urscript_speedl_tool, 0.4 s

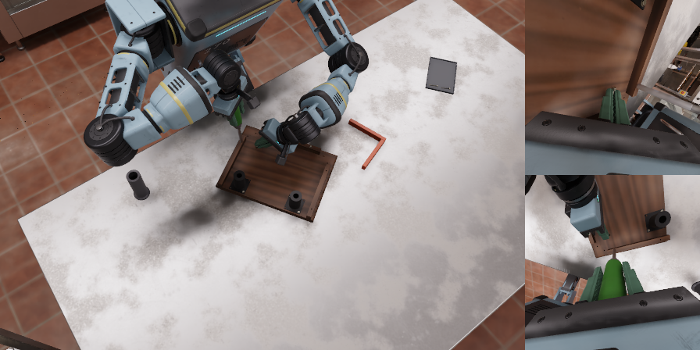R -64 1019 751, 13 99 7, -41 12 -90, 35. L 1 1171 757, -59 77 24, -71 -64 30, 1. Base. Camera 1961, 1 88 48, 100 -1 0

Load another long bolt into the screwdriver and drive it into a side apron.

speedl(in_tool([0.000, -0.020, -0.019, -0.23, 0.05, 0.00]), a=5) # right
rq_move(255) # right
speedl(in_tool([0.013, 0.030, -0.040, -0.07, 0.05, 0.04]), a=5) # left
rq_move(254) # left
set_base([0.000, 0.000, 0.000])
